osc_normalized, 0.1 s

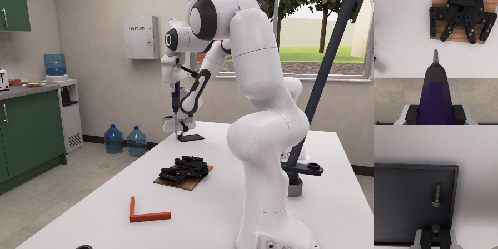R 628 -472 20, 0 0 -100, 72 70 0, 9. L 503 -113 357, 2 -1 -100, 0 100 -1, 34. Camera 17 1080 545, 33 -91 -26, -94 -34 -1

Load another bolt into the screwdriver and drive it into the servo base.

[-0.006, -0.009, 0.000, 0.000, 0.000, 0.000, 0.79, 0.000, 0.000, 0.000, 0.000, 0.000, 0.000, 0.40]
